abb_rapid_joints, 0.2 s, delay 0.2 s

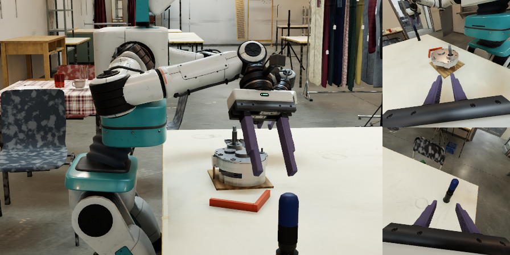R joints 128 100 -117 110 -134 102 76, 343 -677 217, 9 -65 -75, -97 -24 9, 60. L joints 76 39 -87 58 -38 94 -104, 471 145 129, -43 -75 -50, -87 50 0, 27. Torso joints 309. Base. Camera 140 -1693 519, 4 98 -21, 100 -4 -1
T_ROB_R: MoveAbsJ [128.4,99.5,-116.5,110.4,-134.2,102.5,76.4], vmax, fine, tool0;
T_ROB_R: g_MoveTo 60.0;
T_ROB_L: MoveAbsJ [76.1,38.6,-86.6,57.9,-37.6,93.6,-104.1], vmax, fine, tool0;
T_ROB_L: g_MoveTo 27.4;
Set_torso [309.0];
Set_base [0.0,0.0,0.0];

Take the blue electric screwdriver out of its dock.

T_ROB_R: MoveAbsJ [125.5,96.8,-116.1,97.8,-137.4,96.9,82.2], vmax, fine, tool0;
T_ROB_R: g_MoveTo 56.0;
T_ROB_L: MoveAbsJ [76.1,38.6,-86.6,58.0,-37.6,93.6,-104.1], vmax, fine, tool0;
Set_base [0.1,0.0,0.0];
